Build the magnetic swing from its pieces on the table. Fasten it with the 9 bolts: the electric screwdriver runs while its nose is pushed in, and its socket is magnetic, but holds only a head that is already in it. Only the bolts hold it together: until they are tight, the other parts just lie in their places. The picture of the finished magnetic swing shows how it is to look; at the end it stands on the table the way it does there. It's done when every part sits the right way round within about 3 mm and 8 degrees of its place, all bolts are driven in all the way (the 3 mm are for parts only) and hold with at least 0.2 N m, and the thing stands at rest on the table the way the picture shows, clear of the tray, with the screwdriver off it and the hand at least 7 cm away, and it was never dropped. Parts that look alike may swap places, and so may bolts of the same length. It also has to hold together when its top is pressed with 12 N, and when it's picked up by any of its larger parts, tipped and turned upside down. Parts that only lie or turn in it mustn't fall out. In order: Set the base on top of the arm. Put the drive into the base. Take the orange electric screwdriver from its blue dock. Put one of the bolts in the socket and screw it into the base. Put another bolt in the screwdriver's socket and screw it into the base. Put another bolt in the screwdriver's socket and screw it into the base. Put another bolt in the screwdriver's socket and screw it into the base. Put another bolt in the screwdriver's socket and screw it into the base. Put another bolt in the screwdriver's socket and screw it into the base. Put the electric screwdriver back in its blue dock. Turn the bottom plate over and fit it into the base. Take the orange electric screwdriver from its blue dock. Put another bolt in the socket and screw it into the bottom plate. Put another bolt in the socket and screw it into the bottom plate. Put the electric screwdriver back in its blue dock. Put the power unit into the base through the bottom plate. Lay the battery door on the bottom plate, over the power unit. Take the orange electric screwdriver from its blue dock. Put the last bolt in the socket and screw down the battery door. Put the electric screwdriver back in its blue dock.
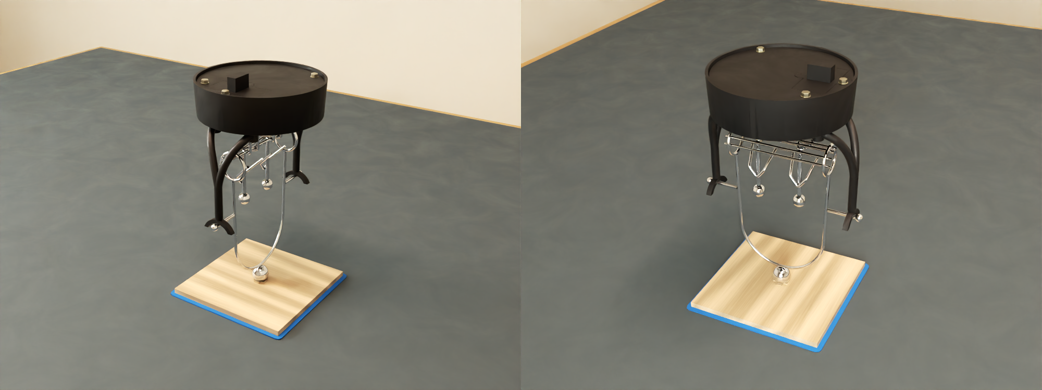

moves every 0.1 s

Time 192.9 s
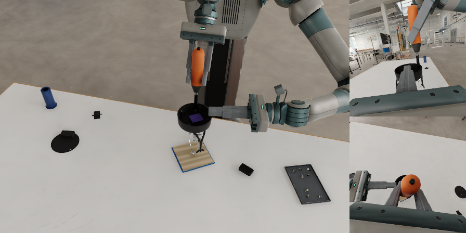C543 R515640434486582445403500525036e443568475 L527662428400504509509499600000e664668468

hold
R500498502
hold
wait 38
R499499501
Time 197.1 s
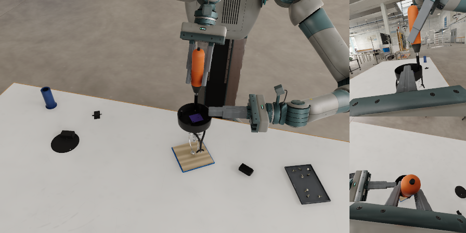C543 R515640434486582445403500525036e443569475 L527662428400504509509499600000e664668468

R500500501
R500502502
R500502502
R499502502e500500500
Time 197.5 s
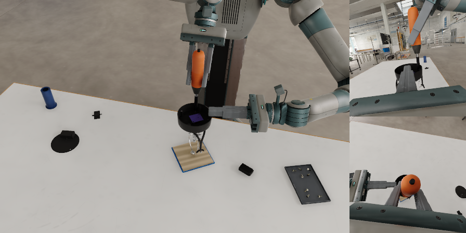C543 R515642434486582445403500525036e443569474 L527662428400504509509499600000e664668468

hold
hold
R500499502
hold
hold
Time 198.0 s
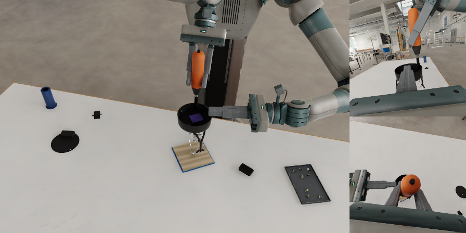C543 R515642434486582445403501525036e443569474 L527662428400504509509499600000e664668468

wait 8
R499499502
R499500502
R499502502
R499502501
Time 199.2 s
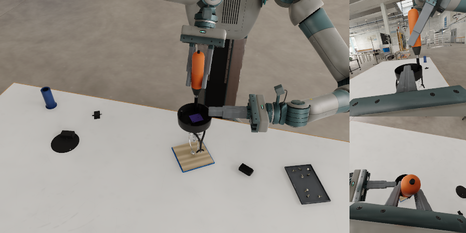C543 R515643434486582445403500525036e443569474 L527662428400504509509499600000e664668468

R500503501
R499503500
R499503500
hold
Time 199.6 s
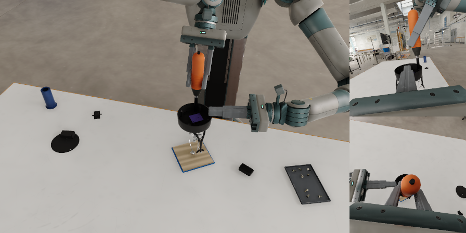C543 R515643433486583445403500525036e443570474 L527662428400504509509499600000e664668468

hold
hold
hold
hold
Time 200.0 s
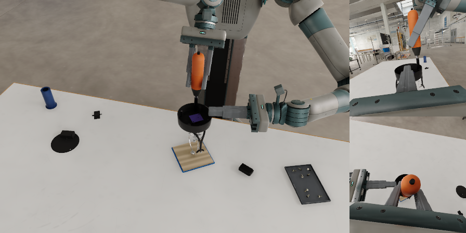C543 R515643433486583445403500525036e443570474 L527662428400504509509499600000e664668468

hold
hold
hold
hold
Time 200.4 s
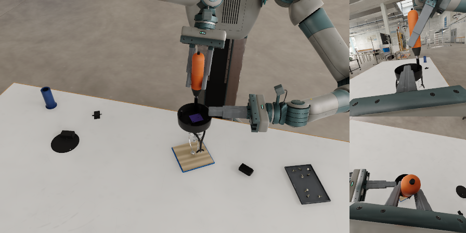C543 R515643433486583445403500525036e443570474 L527662428400504509509499600000e664668468

hold
hold
hold
hold
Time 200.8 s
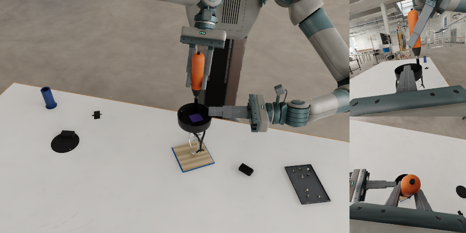C543 R515643433486583445403500525036e443570474 L527662428400504509509499600000e664668468

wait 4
R499502501
hold
hold
hold
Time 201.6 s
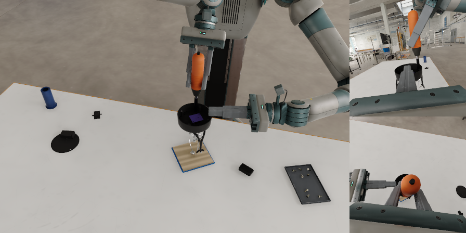C543 R515644433486583445403500525036e443570474 L527662428400504509509499600000e664668468

R499502501
hold
hold
R499502501
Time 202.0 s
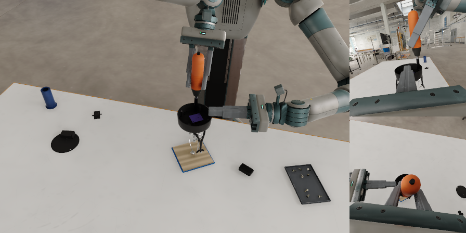C543 R515644434486583445403500525036e443570474 L527662428400504509509499600000e664668468

hold
hold
R499502501
hold
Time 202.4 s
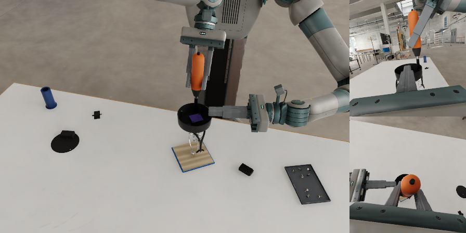C543 R515644434486582445403500525036e443570474 L527662428400504509509499600000e664668468

hold
hold
R499502501
hold
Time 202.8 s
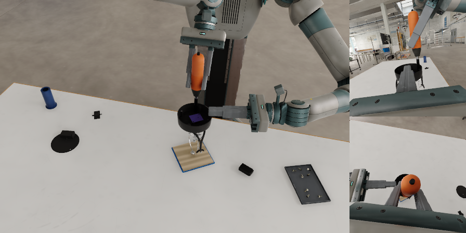C543 R515644434486582445403500525036e443570474 L527662428400504509509499600000e664668468

R500502501
hold
R500502501
hold
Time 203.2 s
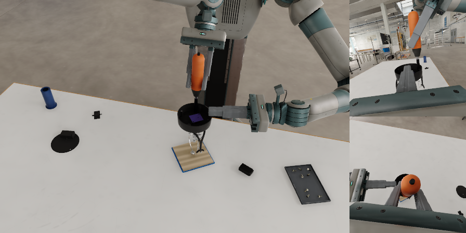C543 R515644434486582445403500525036e443570474 L527662428400504509509499600000e664668468

hold
R499503501
hold
hold
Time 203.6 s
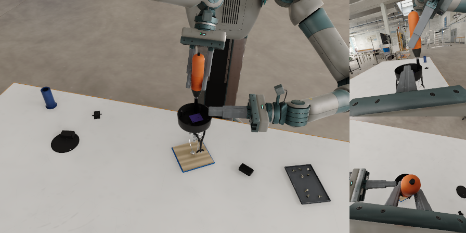C543 R515644434486582445403500525036e443571473 L527662428400504509509499600000e664668468

R499502500
hold
hold
hold
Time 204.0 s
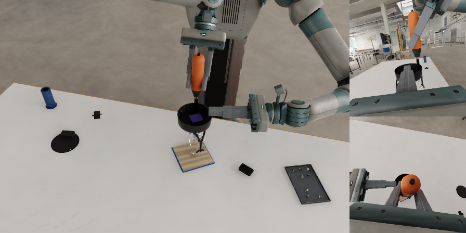C543 R515644433486583445403500525036e443571473 L527662428400504509509499600000e664668468

hold
hold
hold
hold
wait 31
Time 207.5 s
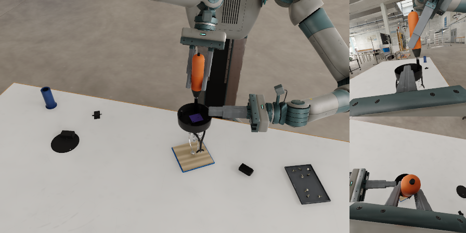C543 R515644433486583445403500525036e443571474 L527662428400504509509499600000e664668468

hold
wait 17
L499501501
R499501501 L500503501
R499500501 L500504501
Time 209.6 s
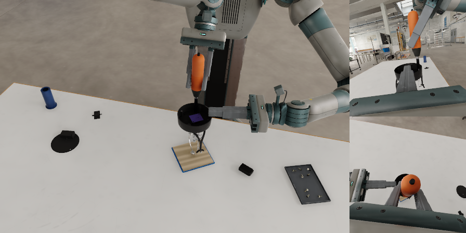C543 R515644433486583445403500525036e443571474 L527662428400504509509500600000e664668468

R499499501
R499498501
R499497501
R499496501
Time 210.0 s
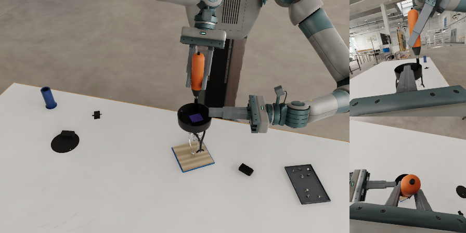C543 R515644434486583445403500525036e443570474 L527662428400503509509500600000e664669468

R499494501
R499489501
R500483501
R500474502
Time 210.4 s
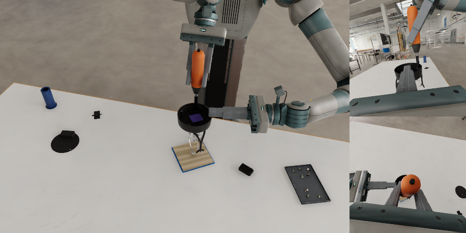C543 R515640433486582445403500525036e443569475 L527662428400503509509499600000e664669468

R500462501
R502457494 L502499500
R508460482 L508497500
R515471468 L519492499
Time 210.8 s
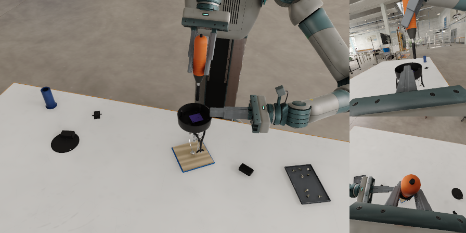C543 R517627429486583445403500525036e443562478 L529662428400503509509499600000e665669468

R521484457 L532486498499500499500e523483507
R524495451 L543489494500500493500
R524502450 L550500487502500484500
R522503455 L551514480503501475500
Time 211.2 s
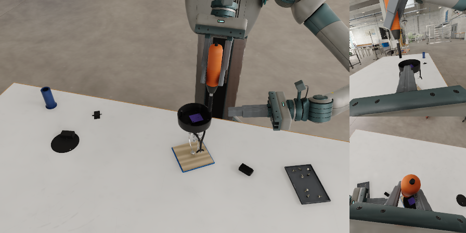C543 R525625412486583446403500526036e453563472 L544660424402515509509497600000e676658470

R517502463 L551525475504500468500
R512500473 L551531473504500464500
R507499482 L553533472504498462500
R505499489 L555533472503498462514
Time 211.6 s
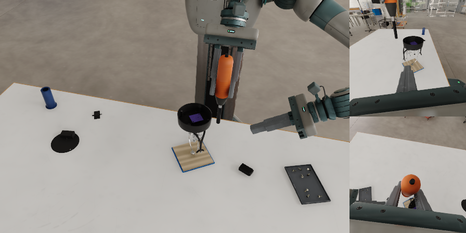C543 R530626402486583445403500526036e460566469 L562671414416554511506489599000e682640465

R503499494 L556532472503497462506
R502499497 L557531472502497461507
L558529473502496461500
R500499501 L558528473501496461500
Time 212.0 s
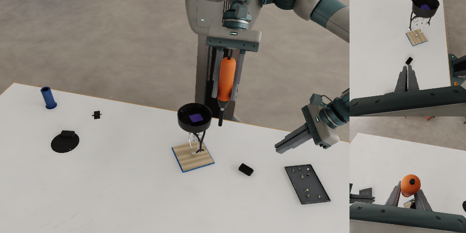C543 R531626400486582445403500525036e461566468 L583683404449585510495486599004e679631458

R499499501 L558528473501495461500
L558528473500495461500
L559527472500496462500
L557527472499496463504
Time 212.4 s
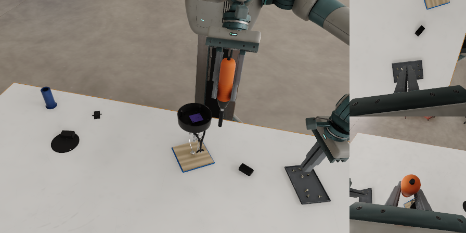C543 R531627400486582445403501525036e461566468 L604693393491599509484490598004e671627449

L553529473499496465500
L543530479498497471500
L529529487498498479500
L516524493498499487500
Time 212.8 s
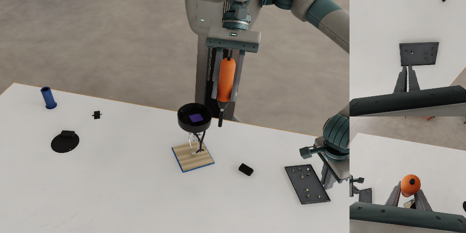C543 R531627400486582445403501525036e461566468 L619703386523597508477498597006e661628443

L506519498499500493500
L501514500
L499510501
L498506501
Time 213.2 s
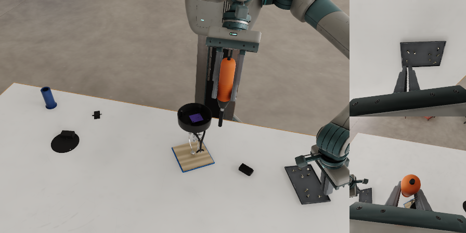C543 R531627400486582445403501525036e461566468 L620708385527596507477499597006e659630442

L499503502
L499501502
hold
L499499501
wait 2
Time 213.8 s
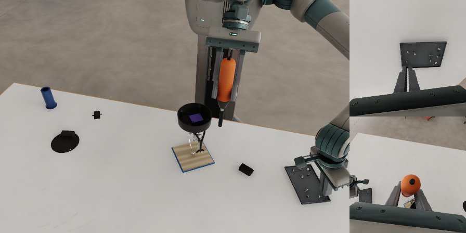C543 R531627400486582445403501525036e461566468 L619709385527596507477499597006e658631442

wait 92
L500500501
L499504501
L499508501
L498510501499501500500
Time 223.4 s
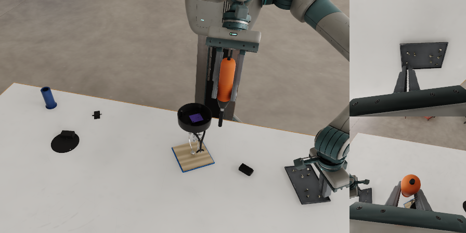C543 R531627400486582445403501525036e461566468 L619711385527596507478499597006e658632442

L499509501
L499507501
L499504502
L499502501
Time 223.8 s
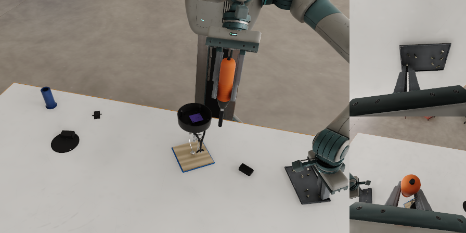C543 R531627400486582445403501525036e461566468 L619714385527596506478500598006e658633443

hold
L500500501
L500499502500500500494
hold
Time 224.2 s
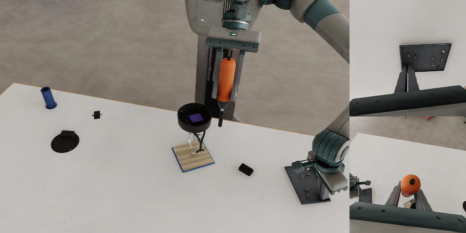C543 R531627400486582445403501525036e461566468 L619715385527596506478500598001e658634443

hold
hold
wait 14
L499497501e497497497
L499490502
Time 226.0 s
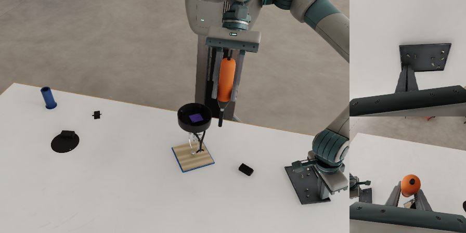C543 R531627400486582445403501525036e461566468 L619714385527596506478500598002e658633442

L498480502500500501500
L490468505500501506500
L477460508501502512500
L459459512501504520500
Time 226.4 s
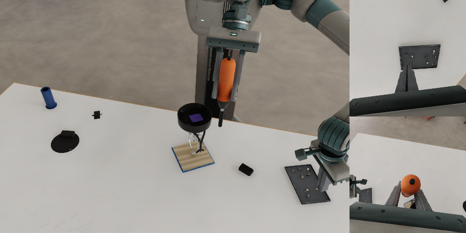C543 R531627400486582445403501525036e461566468 L614704386518598506480498598002e661629443

L445462514502505528500
L436465516501506533500
L432467517501506535500
L431467519499507536500
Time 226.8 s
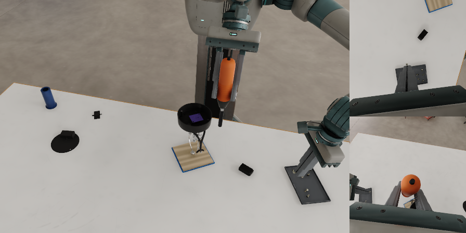C543 R531627400486582445403501525036e461567468 L593692392481598507490491599002e666628446

L430467520499506536500
L432466520498506536500
L432464519497506537500
L432463517496505537500
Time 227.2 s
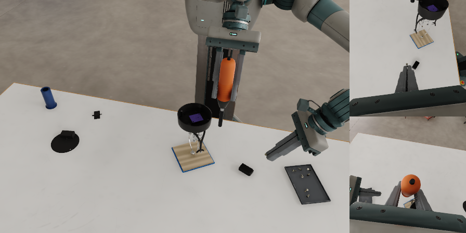C543 R531627400486582445403501525036e461567468 L569680399442581508502491600002e669633450

L433463517496504536500e498526509
L434462518496504534500
L437464517496503530500
L445470513497502521500
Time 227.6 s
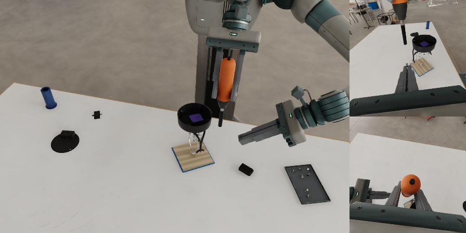C543 R531627400486582445403501525036e461566468 L546668404416554508509498600002e668642453

L455477508498501513500
L467485505
L477490503
L486494502
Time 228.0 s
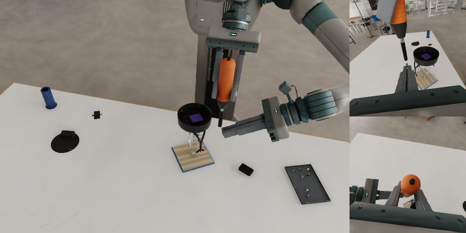C543 R530627400486582445403501525036e461566468 L535663406412547508509500600002e662646450

L491496501
L495497501
hold
L498498502
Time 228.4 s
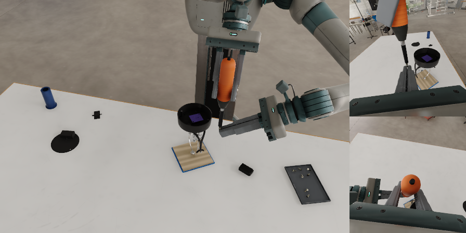C543 R531627400486582445403501525036e461566468 L534662405412547508509500600002e660646449

hold
hold
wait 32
L499498501500500500509
L499496501
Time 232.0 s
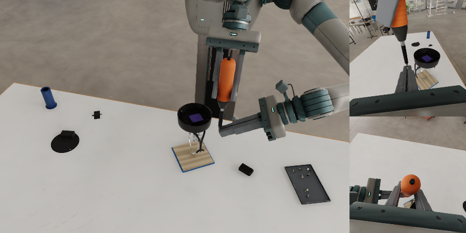C543 R531627400486582445403501525036e461566468 L534662406412547508509500600002e660646449

L499494502500499500509
L499494502500499500509
L500494502
L500495501500500503509
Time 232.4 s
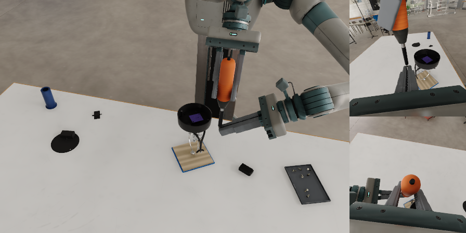C543 R530627400486582445403500525036e461566468 L533661406412547508508499600002e660645449

L499494501500500508500
L497494501501500515509
L497494501501500521500
L496495501502500525500
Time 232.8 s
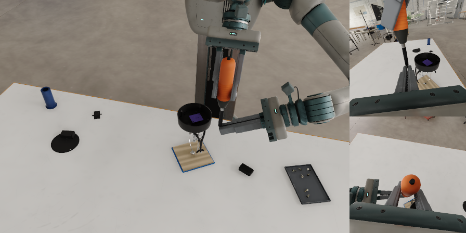C543 R531626400486582445403501525036e461566468 L533659406406533508509500600003e661652453

L496496502502500526500
L496496502502500524500
L497496502501500520500
L498495501
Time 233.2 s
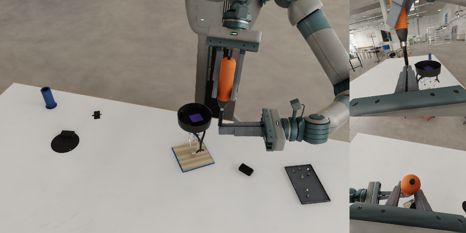C543 R531626400486582445403500525036e462566468 L532659406401505509509500600003e656668461

L499495501500499506500
L499494502
L500495502
L500495502
